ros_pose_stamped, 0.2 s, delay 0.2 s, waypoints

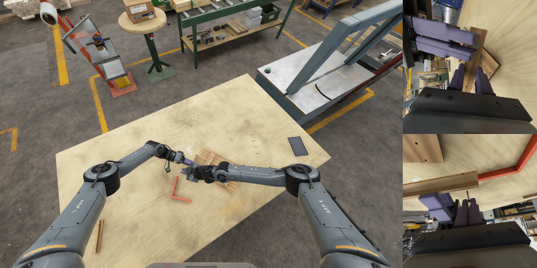R 371 104 113, 19 68 -71, -97 26 -1, 6. L 421 58 83, -25 -88 -40, 12 39 -91, 28. Base. Head 0 64. Camera 222 0 930, 44 0 -90, 0 -100 0
right_pose: {position: {x: 0.3706, y: 0.1040, z: 0.1127}, orientation: {x: -0.564, y: 0.733, z: 0.227, w: 0.304}}
right_gripper: {position: 0.0061}
left_pose: {position: {x: 0.4214, y: 0.0581, z: 0.0828}, orientation: {x: -0.120, y: -0.829, z: 0.541, w: 0.075}}
left_gripper: {position: 0.0275}
base: {forward: 0.0000, left: 0.0000, turn_left: 0.000}
head: {pan: 0.002, tilt: 1.118}

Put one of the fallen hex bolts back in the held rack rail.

right_pose: {position: {x: 0.3676, y: 0.0939, z: 0.1055}, orientation: {x: -0.564, y: 0.733, z: 0.227, w: 0.304}}
right_gripper: {position: 0.0000}
left_pose: {position: {x: 0.4214, y: 0.0580, z: 0.0824}, orientation: {x: -0.119, y: -0.833, z: 0.535, w: 0.076}}
left_gripper: {position: 0.0181}
base: {forward: -0.0001, left: 0.0000, turn_left: 0.000}
head: {pan: 0.004, tilt: 1.118}
